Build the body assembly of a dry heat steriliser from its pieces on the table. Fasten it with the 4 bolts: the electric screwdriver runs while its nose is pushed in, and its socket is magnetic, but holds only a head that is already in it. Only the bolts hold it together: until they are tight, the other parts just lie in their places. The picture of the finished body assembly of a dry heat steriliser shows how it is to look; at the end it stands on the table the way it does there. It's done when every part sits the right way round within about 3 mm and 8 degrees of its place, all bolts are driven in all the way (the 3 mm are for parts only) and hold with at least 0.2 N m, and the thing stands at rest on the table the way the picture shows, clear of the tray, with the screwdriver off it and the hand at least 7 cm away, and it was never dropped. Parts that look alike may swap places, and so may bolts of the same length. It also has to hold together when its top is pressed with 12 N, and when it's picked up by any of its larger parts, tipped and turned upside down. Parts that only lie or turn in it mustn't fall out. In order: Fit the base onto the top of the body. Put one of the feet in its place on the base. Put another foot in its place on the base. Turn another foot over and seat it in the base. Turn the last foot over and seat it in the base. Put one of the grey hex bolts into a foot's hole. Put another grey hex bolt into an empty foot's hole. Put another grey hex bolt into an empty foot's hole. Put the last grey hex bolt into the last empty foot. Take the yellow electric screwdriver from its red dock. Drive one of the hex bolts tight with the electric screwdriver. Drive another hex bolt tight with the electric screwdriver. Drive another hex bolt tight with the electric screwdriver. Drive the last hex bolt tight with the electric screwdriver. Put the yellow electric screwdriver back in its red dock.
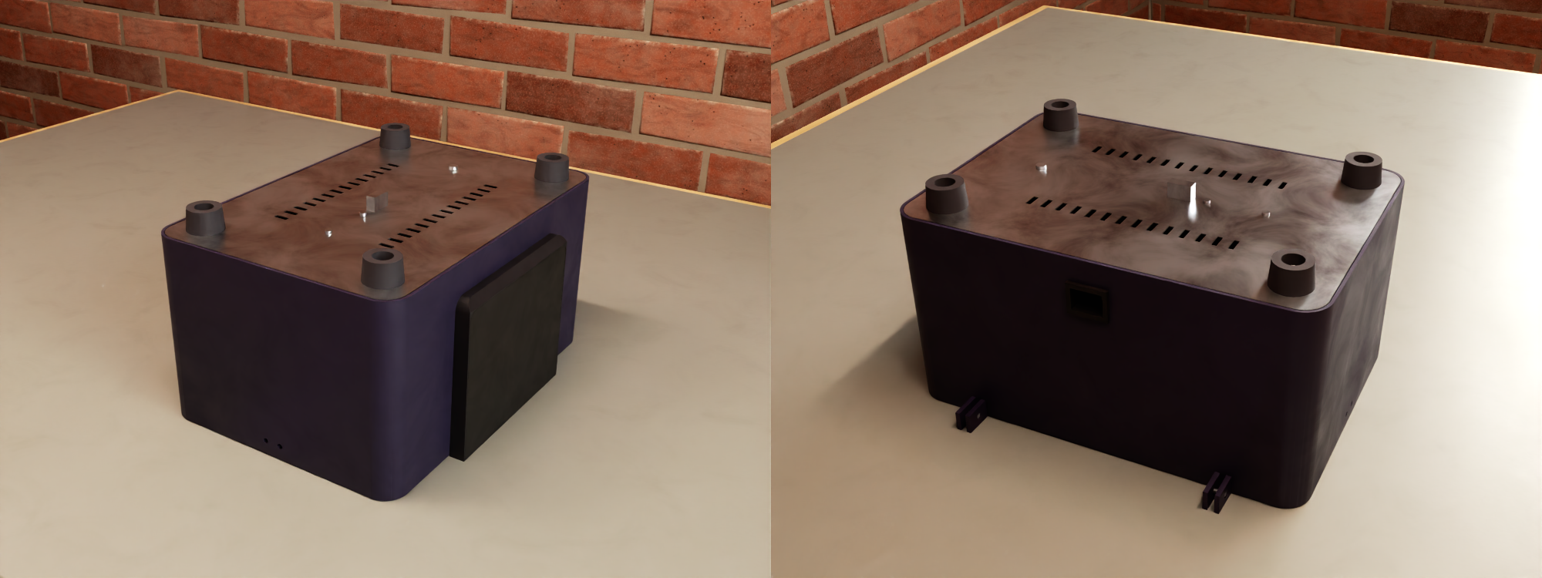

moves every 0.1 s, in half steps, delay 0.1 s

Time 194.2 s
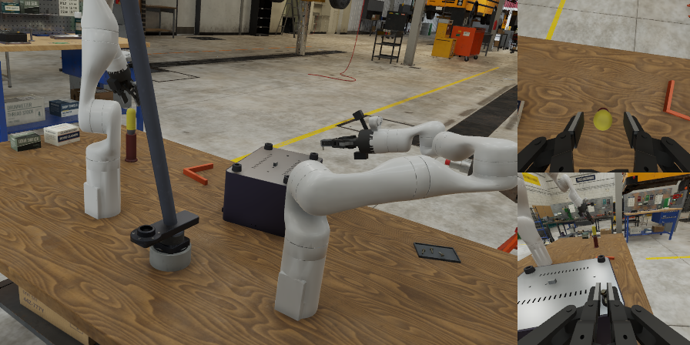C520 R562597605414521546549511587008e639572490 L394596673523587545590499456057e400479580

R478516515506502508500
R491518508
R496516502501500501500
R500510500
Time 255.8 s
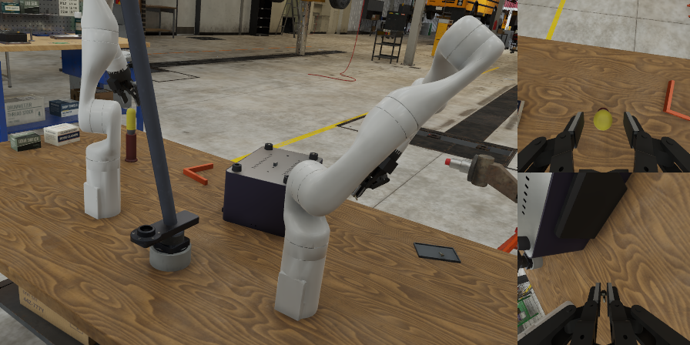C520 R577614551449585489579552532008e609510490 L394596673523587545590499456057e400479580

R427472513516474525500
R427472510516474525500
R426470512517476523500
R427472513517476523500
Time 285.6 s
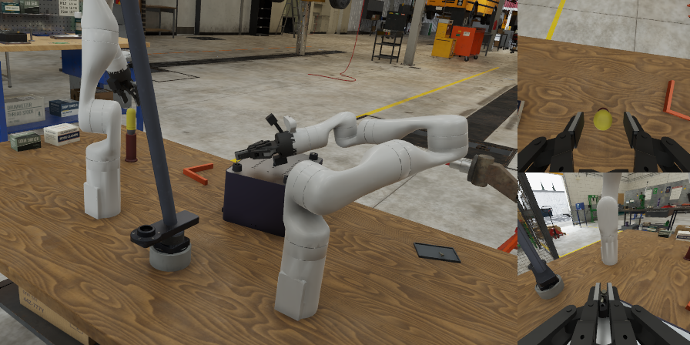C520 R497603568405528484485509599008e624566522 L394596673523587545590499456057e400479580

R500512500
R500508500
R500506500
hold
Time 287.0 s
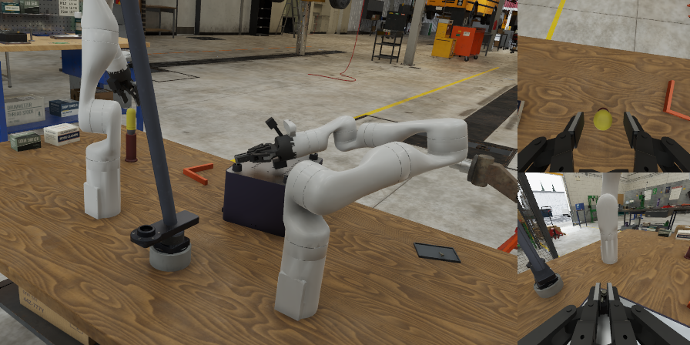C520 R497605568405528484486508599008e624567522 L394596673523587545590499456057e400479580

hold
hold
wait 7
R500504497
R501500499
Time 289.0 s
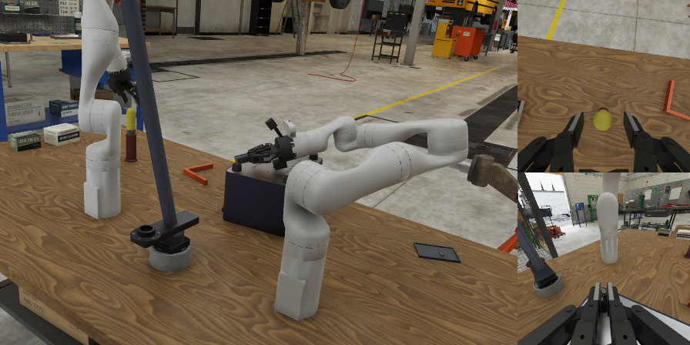C520 R498605567405528484486508599008e624567522 L394596673523587545590499456057e400479580

R499500504
R496500502
hold
R499502499
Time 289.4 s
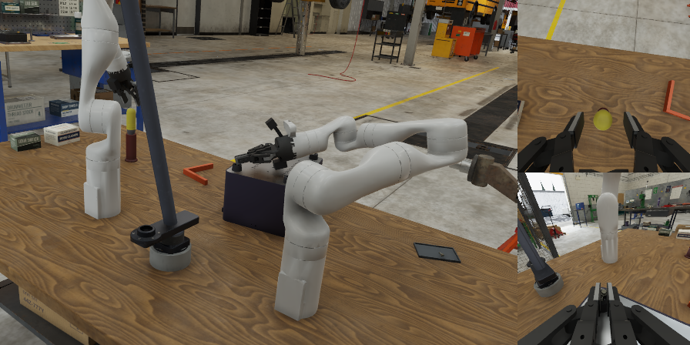C520 R497605568405528484485509599008e624567523 L394596673523587545590499456057e400479580

R499504499
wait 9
R500502500
R500496503
hold
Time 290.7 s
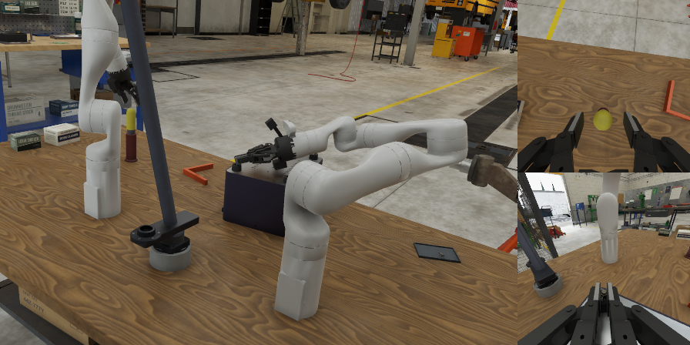C520 R497605568405528484485509599008e624567523 L394596673523587545590499456057e400479580

R501498501
R500502500
R499504501
R499502499
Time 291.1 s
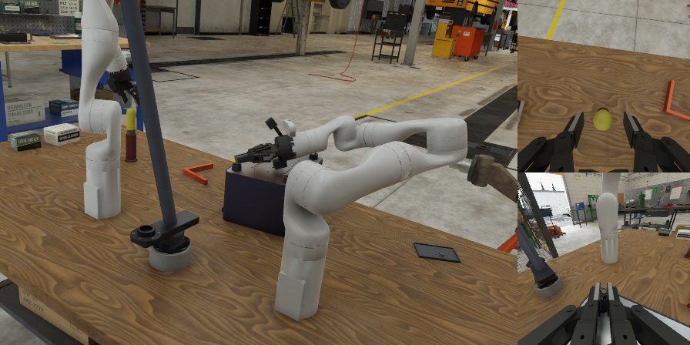C520 R497605568405528484485509599008e624567523 L394596673523587545590499456057e400479580

R500502497
R503500497
R504500498
R503500500
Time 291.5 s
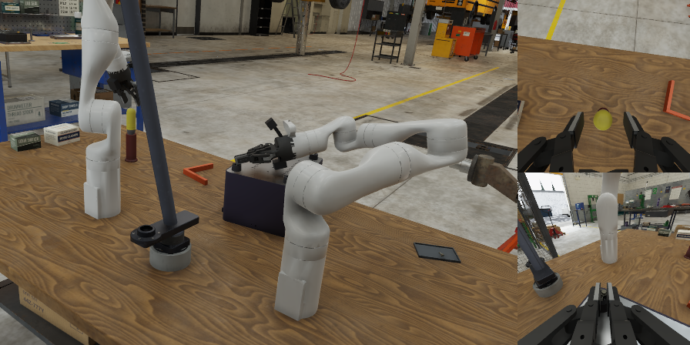C520 R497605568405528484486508599008e624567523 L394596673523587545590499456057e400479580

R500500503e500506503
R497500503
R497502500
R500502497
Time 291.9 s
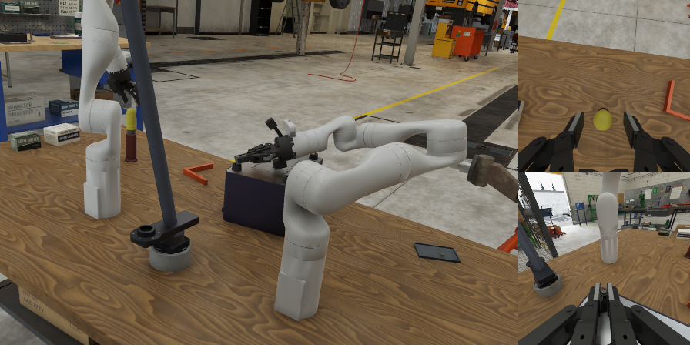C520 R497605568405528484485508599008e624568523 L394596673523587545590499456057e400479580

R500506497
hold
hold
hold
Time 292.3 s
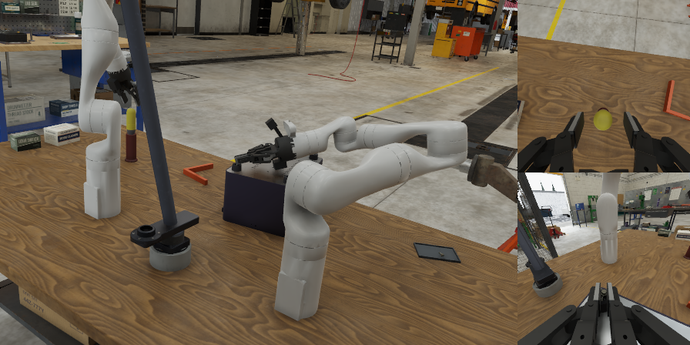C520 R497605568405528484486508599008e624569522 L394596673523587545590499456057e400479580

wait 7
R500504497
R500500497
R500494500
R500488500
R500484500
R500484500
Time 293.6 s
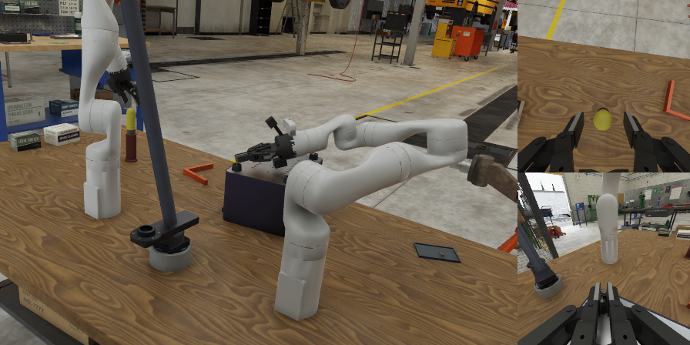C520 R497604568405528484485509599008e624567522 L394596673523587545590499456057e400479580

R500486500
R500490500
R500494500
hold
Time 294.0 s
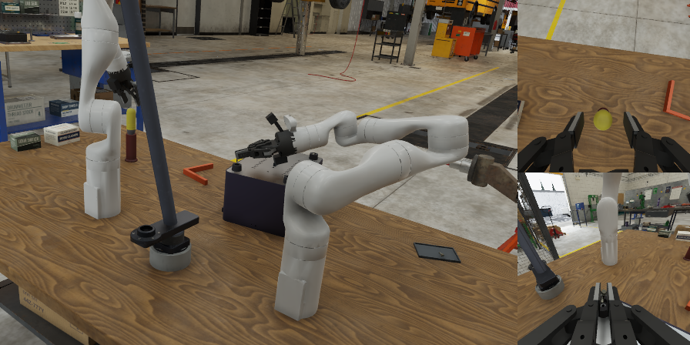C520 R497601568405528484485509599008e624565522 L394596673523587545590499456057e400479580

R499498501
hold
hold
hold
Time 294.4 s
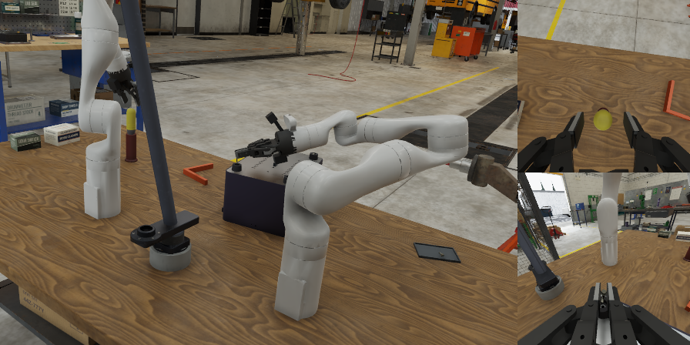C520 R497601568405528484485509599008e624565522 L394596673523587545590499456057e400479580

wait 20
R501506499
R501512499
R501516499
R501514501
R500512500
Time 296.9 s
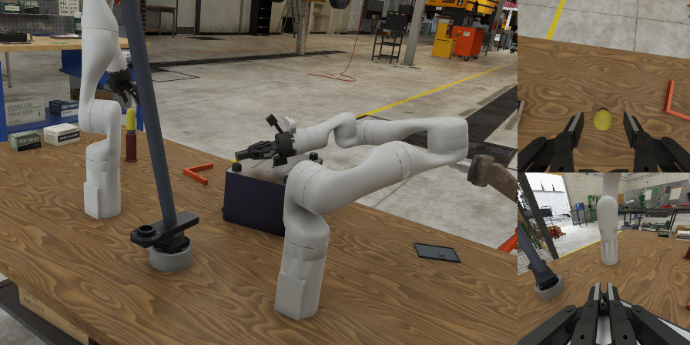C520 R497603568405528484485509599008e624567522 L394596673523587545590499456057e400479580

R500510500
R499508499
R499504499
R500502497
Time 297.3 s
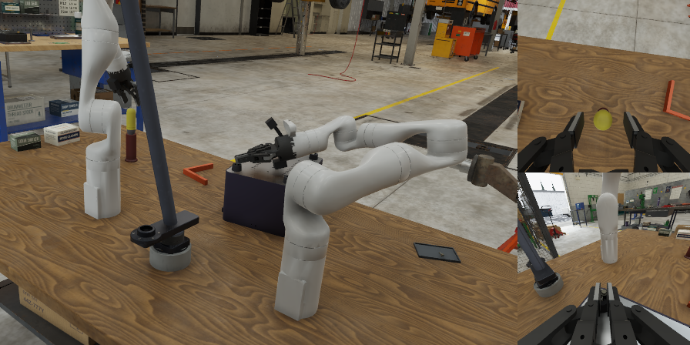C520 R497605568405528484485509599008e624568523 L394596673523587545590499456057e400479580

R503500497
R503500500
R500500503
hold
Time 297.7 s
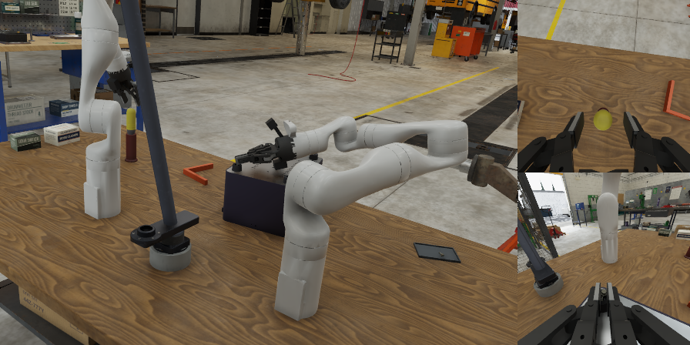C520 R498605568405528484485508599008e624568523 L394596673523587545590499456057e400479580

R499500501
hold
R501500499
R503502497
